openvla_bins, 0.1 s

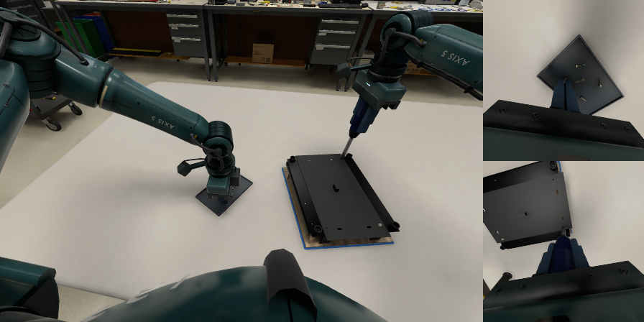R 308 -97 520, 0 71 71, -9 -70 71, 29. L -49 104 557, 0 71 71, 10 -70 71, 2. Base. Head 10 45. Camera 1241, 0 -71 -71

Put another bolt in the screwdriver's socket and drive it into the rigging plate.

128 128 128 128 128 128 0 128 128 128 128 128 128 0 128 128 128 128 128
